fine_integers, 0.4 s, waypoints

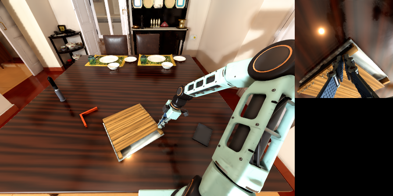R 454 46 65, -2 38 -93, -100 -6 0, 6. Base. Camera 4 135 688, 75 -1 -66, -1 -100 0
45381,4564,6505,-20783,19488,4046,612,0,0,0

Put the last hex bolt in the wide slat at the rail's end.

45385,4550,6508,-20787,19487,4057,1031,-7,7,1
